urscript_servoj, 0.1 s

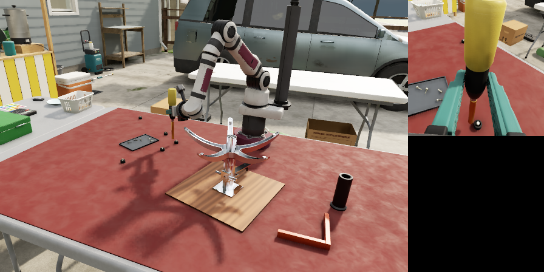R joints 25 44 115 -93 93 -49, 168 -318 153, -65 -68 -34, -72 69 0, 29. Camera 1217 218 557, -86 -32 -40, -36 93 3
servoj([0.4378, 0.7621, 2.0043, -1.6295, 1.6200, -0.8482])
rq_move(161)

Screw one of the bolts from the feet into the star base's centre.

servoj([0.4298, 0.7498, 2.0416, -1.6242, 1.6118, -0.8204])
rq_move(255)
